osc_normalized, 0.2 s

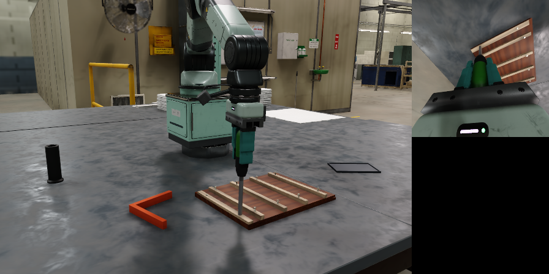R 577 -235 163, -1 0 -100, -98 21 1, 29. Camera 1164 -663 371, -85 48 -22, 50 87 0

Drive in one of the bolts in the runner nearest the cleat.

[-0.001, -0.002, 0.028, 0.000, 0.000, 0.000, 0.99]
